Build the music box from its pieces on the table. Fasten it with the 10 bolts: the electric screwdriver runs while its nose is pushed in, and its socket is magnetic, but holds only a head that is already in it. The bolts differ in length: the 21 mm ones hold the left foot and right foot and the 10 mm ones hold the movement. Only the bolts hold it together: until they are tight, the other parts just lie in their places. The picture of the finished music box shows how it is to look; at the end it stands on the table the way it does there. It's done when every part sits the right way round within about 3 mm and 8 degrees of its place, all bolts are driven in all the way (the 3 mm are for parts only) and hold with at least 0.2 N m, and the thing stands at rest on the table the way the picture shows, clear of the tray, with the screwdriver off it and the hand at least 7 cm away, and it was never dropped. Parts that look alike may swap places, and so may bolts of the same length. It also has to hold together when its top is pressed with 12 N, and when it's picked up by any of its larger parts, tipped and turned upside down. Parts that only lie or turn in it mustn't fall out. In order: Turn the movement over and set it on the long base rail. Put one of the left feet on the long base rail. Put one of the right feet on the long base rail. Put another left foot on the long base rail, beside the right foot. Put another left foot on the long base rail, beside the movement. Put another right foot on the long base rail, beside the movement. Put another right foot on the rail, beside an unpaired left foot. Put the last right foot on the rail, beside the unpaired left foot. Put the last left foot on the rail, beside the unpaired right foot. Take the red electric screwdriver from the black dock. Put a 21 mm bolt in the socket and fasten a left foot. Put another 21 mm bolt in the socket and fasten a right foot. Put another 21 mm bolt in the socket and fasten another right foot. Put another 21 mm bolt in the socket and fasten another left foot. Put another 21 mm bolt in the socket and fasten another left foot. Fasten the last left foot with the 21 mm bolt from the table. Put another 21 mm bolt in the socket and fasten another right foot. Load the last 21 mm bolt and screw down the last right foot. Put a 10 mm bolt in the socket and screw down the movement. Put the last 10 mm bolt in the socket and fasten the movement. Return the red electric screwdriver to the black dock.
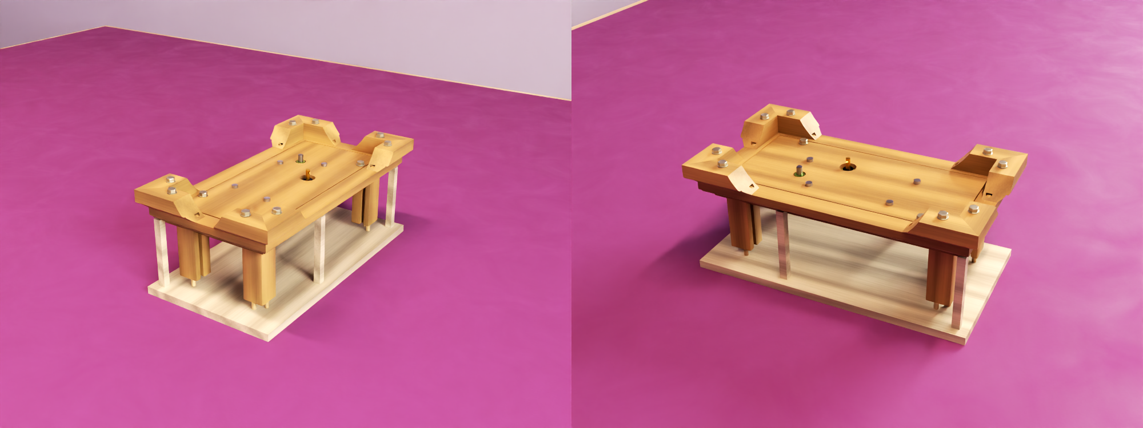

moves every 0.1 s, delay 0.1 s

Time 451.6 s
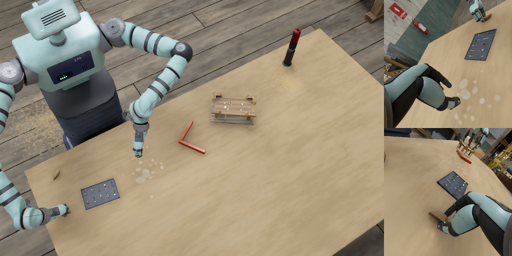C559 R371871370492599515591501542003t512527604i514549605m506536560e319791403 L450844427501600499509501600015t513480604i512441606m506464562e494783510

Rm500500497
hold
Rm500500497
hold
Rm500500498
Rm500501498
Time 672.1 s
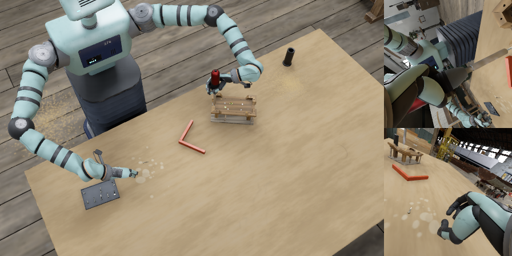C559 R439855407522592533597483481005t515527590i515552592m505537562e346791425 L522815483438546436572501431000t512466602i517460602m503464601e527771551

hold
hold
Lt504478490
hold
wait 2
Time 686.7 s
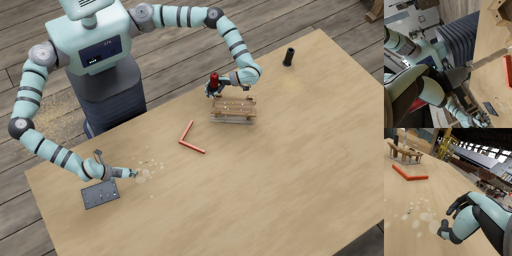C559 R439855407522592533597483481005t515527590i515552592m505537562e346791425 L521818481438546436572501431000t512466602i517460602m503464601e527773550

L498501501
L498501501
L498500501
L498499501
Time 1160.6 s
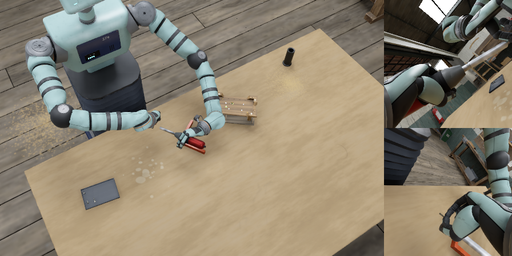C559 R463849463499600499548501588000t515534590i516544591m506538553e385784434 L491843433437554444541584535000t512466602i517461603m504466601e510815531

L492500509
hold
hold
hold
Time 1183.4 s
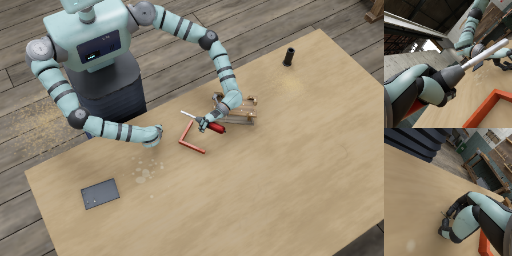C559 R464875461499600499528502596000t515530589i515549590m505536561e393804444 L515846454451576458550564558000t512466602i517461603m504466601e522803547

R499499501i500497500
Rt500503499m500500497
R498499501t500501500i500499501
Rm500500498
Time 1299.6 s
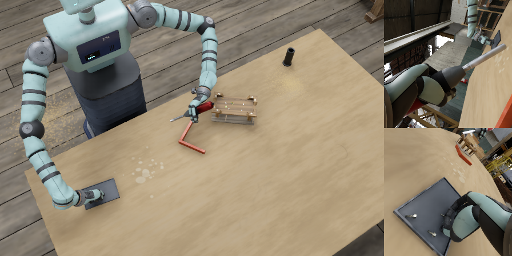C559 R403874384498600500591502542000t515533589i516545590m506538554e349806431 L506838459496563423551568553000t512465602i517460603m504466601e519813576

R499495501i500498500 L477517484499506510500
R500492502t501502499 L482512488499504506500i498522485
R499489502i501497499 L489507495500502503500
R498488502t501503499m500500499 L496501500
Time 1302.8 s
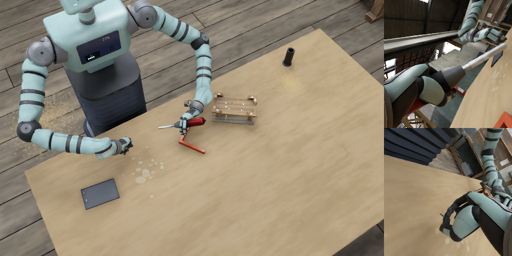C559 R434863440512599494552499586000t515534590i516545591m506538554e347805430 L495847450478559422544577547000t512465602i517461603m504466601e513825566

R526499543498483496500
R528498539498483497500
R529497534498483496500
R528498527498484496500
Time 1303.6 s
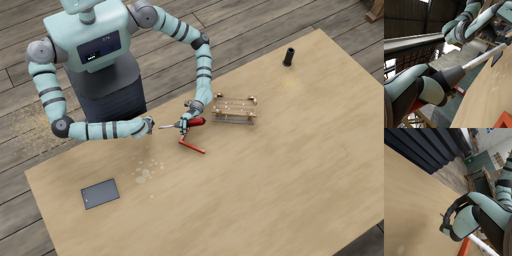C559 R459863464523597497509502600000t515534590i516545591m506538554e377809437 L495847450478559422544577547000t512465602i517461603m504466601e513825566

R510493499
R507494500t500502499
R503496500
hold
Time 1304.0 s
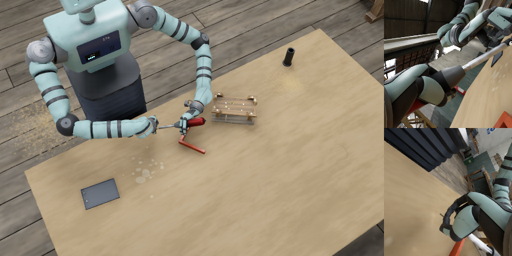C559 R463861464523597497508501600000t515534590i516544591m506538554e382808439 L495847450478559422544577547000t512465602i517461603m504466601e513825566

hold
R498497501
hold
hold
hold
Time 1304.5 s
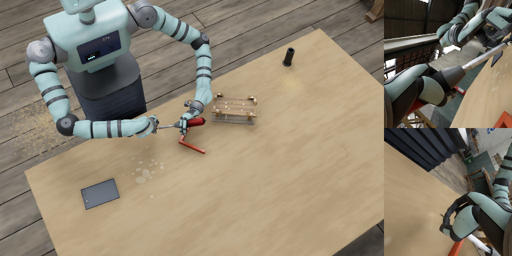C559 R464860464524597496508502600000t515534590i516544591m506538554e382808439 L495847450478559422544577547000t512465602i517461603m504466601e513825566

hold
Ri500496497
hold
hold
hold
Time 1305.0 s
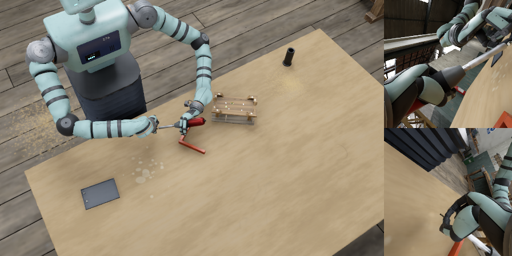C559 R463860464524597496508502600000t515533590i516544591m506538554e382808439 L495847450478559422544577547000t512465602i517461603m504466601e513825566

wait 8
Lt504481491
hold
hold
Lt504481492
hold
hold
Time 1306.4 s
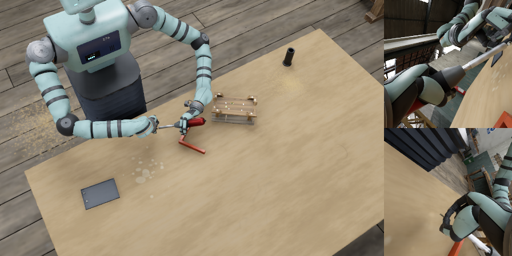C559 R463860464524597496508502600000t515533590i516544591m506538554e382808439 L495847450478559422544577547000t512465602i517461603m504466601e513825566

hold
Lt504480491
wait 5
R499498500504499499500
R499497500508498498500t500502500
R499497500511497497500
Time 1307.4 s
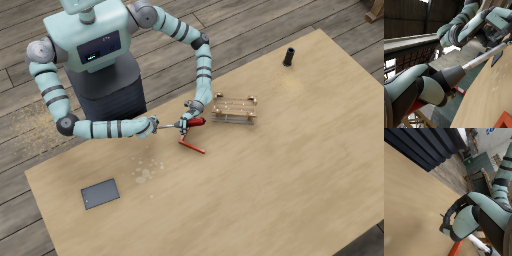C559 R464860464524597499508499600000t515534590i516544591m506538554e382809439 L495847450478559422544577547000t512465602i517461603m504466601e513825566

R500497501512496497500
R500498501511497498500t500504498i500499500
R499499500509498498500
R498498501497500500500
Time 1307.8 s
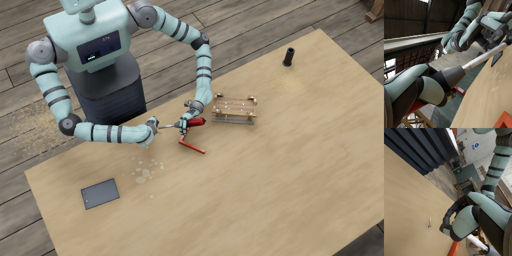C559 R464860464527595517503482598000t515534590i516543590m506538554e383812441 L495847450478559422544577547000t512465602i517461603m504466601e513825566

Ri500498499
hold
hold
hold
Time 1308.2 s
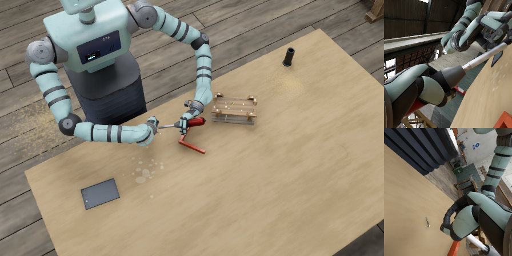C559 R464860464527595514503485599000t515535590i516543590m506538554e383812441 L495847450478559422544577547000t512465602i517461603m504466601e513825566

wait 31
Li498522486
hold
hold
hold
Li498523485
hold
hold
hold
hold
hold
hold
hold
hold
hold
hold
hold
hold
hold
hold
hold
hold
Rt500500499i500501500m500500502
Rt500495500i499505501m500498504
Rt500492501i499508501m500499504
Ri499507501m500500503
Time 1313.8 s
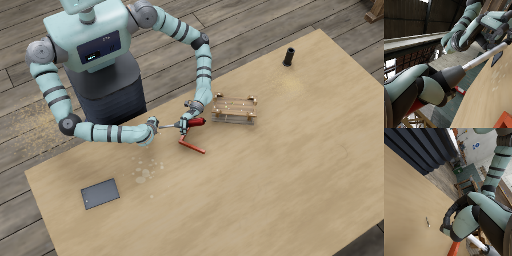C559 R464860464527595514503485599000t515533589i516546591m506536556e383812441 L495847450478559422544577547000t512465602i517461603m504466601e513825566

Rm500500502
Rt500498500m499500505
hold
Rm500500502 Lt504481492
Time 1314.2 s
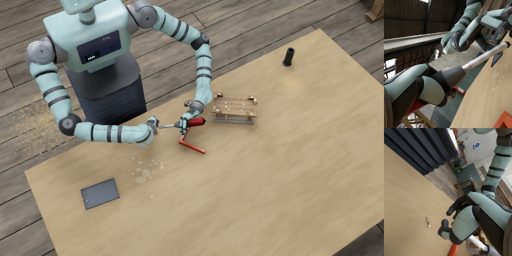C559 R464860464527595514503485599005t515527590i515552592m505536561e383812441 L495847450478559422544577547000t512465602i517461603m504466601e513825566

Rm500500501
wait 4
Li498523484
hold
R495500501 L502496499
R488504501500501500500 L508493497t504480491
R488505502500504502500 L516490493i498522485
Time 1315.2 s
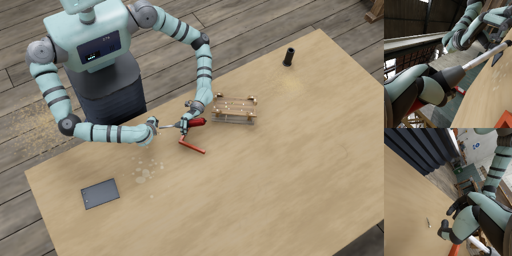C559 R463860464527595514503485599005t514527590i515552592m505536562e382812441 L496847450478559422544577547000t512465602i517461603m504466601e513825566

R494502502499509505500 L524488490
R500501502498512507500 L528487489
R505501501498514508500 L529486490
R507501502498514508500 L525487491
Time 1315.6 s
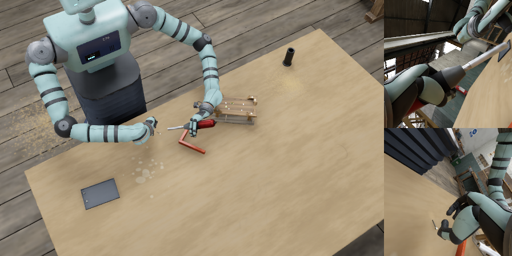C559 R461863465521597509519487597005t514527590i515552592m505536562e378812439 L507842445478559422544577546000t512465602i517461603m504466601e516821561

R508500502498514508500 L518489492
R508500502498514508500 L510492495
R508500501498514507500
R507502501498514507500
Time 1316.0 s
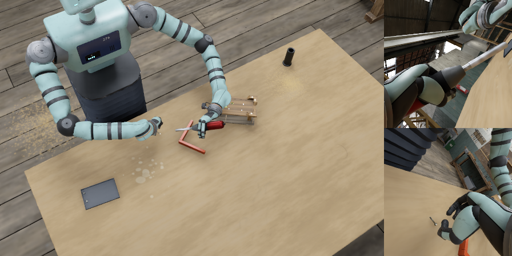C559 R465863465509600503541494591005t514527590i515552592m505536562e382810440 L515839442478559422544577546000t512465602i517461603m504466601e518817556

R507502501498514507500 L499497501
R505504501498511506500
R502508500499506503500
R500507500499502501500
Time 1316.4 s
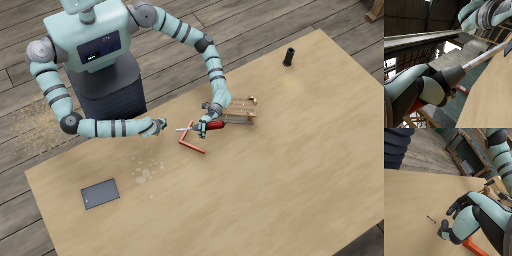C559 R468866465499600499557501582005t514527590i515552592m505536562e385807440 L515839442478559422544577547000t512465602i517461603m504466601e518817555

R499502501
R498499501
L498497501
hold
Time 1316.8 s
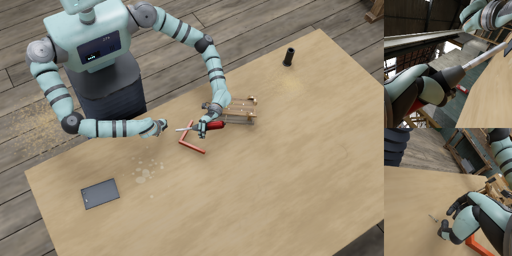C559 R468868465499600499557502582005t514527590i515552592m505536562e386808441 L515839442478559422544577547000t512465602i517461603m504466601e518817555

hold
hold
hold
hold
hold
hold
hold
hold
hold
hold
hold
hold
hold
hold
hold
hold
Lt505480491
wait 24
R497501501
R494508503500499500500
R492511504e499505502
R493510504500499500500
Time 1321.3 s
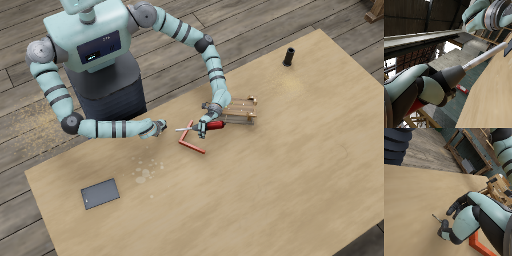C559 R467871466499600499557502582005t514527590i515552592m505536562e385810441 L515839442478559422544577547000t512465602i517461603m504466601e518817555

R496508502500499500500
R498508501
R499506501
hold
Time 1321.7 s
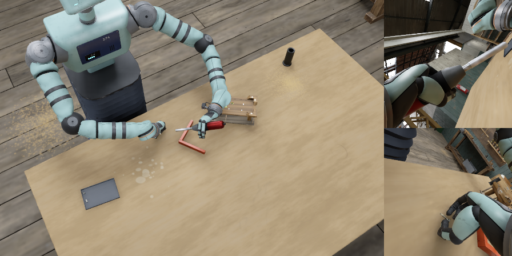C559 R466875466499600499556502583005t514527590i515552591m505536562e385812442 L515839442478559422544577547000t512465602i517461603m504466601e518817555

hold
Rt500502500i500499501
Rt500501500i500499500
R498501500t500504499i500497499m500500498
Rm500500497
hold
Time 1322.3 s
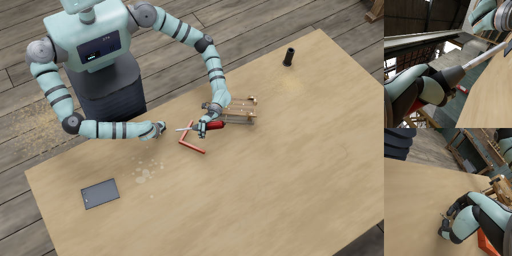C559 R466875466499600499556502583002t514529589i515550590m505536561e385812443 L515839442478559422544577547000t512465602i517461603m504466601e517817555

Ri500498500m500500497
Rm500500497
Rt500501500
R497500500t500502500i500498501m500500497
hold
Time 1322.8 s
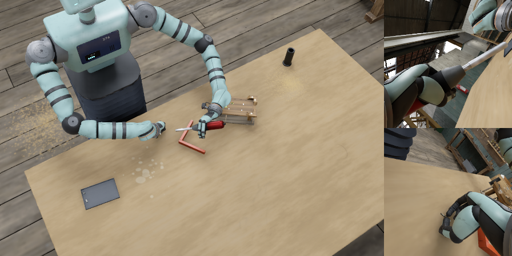C559 R466875466499600499556502583000t515531589i516548589m505536557e385812443 L515839442478559422544577547000t512465602i517461603m504466601e517817555

Rt501502500
R498501500i500498500m500501499
Rt500502500m500501499
Ri500498500m500501499
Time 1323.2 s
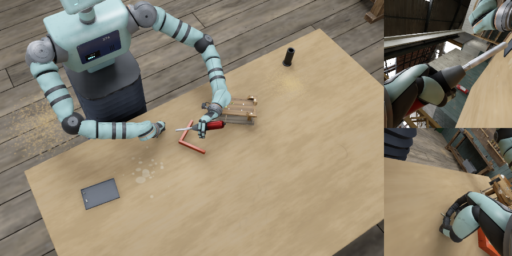C559 R466875466499600499556501583000t515533589i516547590m505536555e385812443 L515839442478559422544577547000t512465602i517461603m504466601e518817555

Rt500501500
hold
hold
hold
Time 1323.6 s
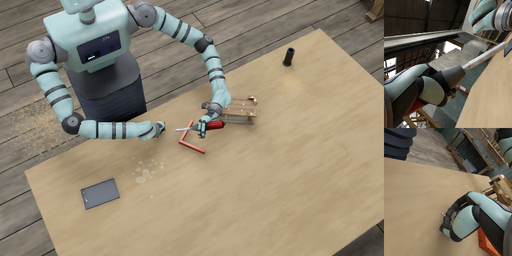C559 R466875466499600499556501583000t515534589i516546589m505537554e385812443 L515839442478559422544577547000t512465602i517461603m504466601e517817555

R498499500m500500501
R498497500
R498494500i500498500
R499491501t500502500
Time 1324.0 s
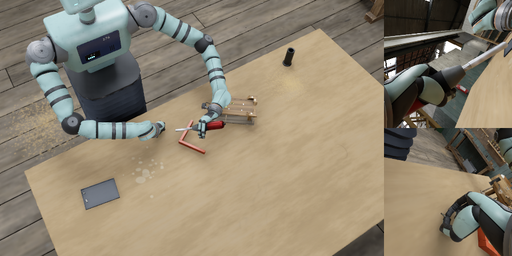C559 R466875466498600499556502583000t515534589i516546590m505537554e385812442 L515839442478559422544577547000t512465602i517461603m504466601e518817555

R499489501t500502499m500500499
R498489501i500498499
R498490501t500502499i500497499
R498490500
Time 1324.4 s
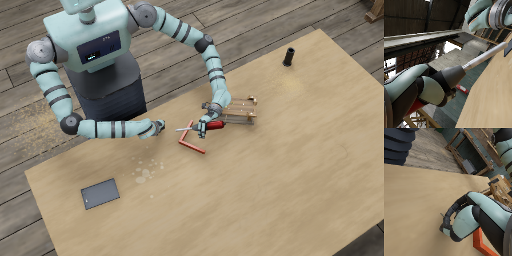C559 R466871466499600499556502583000t515534589i516545590m505537554e384810441 L515839442478559422544577547000t512465602i517461603m504466601e518817555

R499493500
Rt500503499
R498498501
hold
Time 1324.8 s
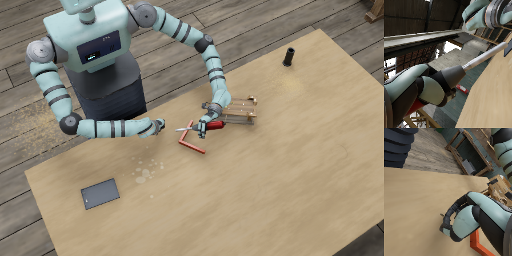C559 R466869466499600499556502583000t515534590i516545591m505537554e384809441 L515839442478559422544577547000t512465602i517461603m504466601e518817555

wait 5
Ri501496498
hold
hold
R501495503499499498500 L496499502501501499500
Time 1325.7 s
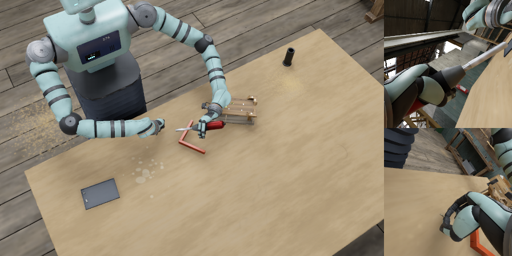C559 R465869466498600499556502583000t515534590i516545591m505537554e384809440 L515839442478559422544577547000t512465602i517461603m504466601e518817555

R504489508498498496500 L492502504502504499500
R506486513496497493500 L488506506504508498500
R507486518494496490500 L486509507505511497500
R509489517493496489500t501503499 L485509507506513497500
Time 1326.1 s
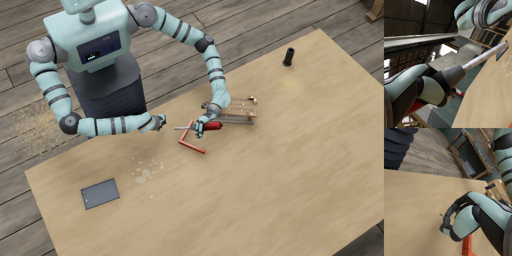C559 R468865470506600494553501585000t515534590i516545591m505537554e385808440 L511842444473563427549574545000t512465602i517461603m504466601e518816555

R510495511494496489500 L484508507507514497500
R510497504496497492500 L485507506506512497500
R510495499 L488506505504509498500
R510493497 L491503504503505499500
